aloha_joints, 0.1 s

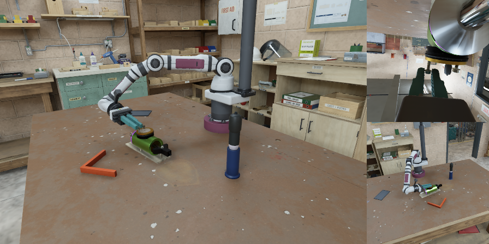R joints 24 78 54 4 138 -14, 431 21 113, -21 96 -18, -98 -21 -1, 11. Camera 679 774 408, -48 -80 -35, -85 52 -3
[0.416, 1.364, 0.947, 0.075, 2.414, -0.250, 0.13]

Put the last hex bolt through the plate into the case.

[0.416, 1.372, 0.940, 0.076, 2.412, -0.250, 0.00]
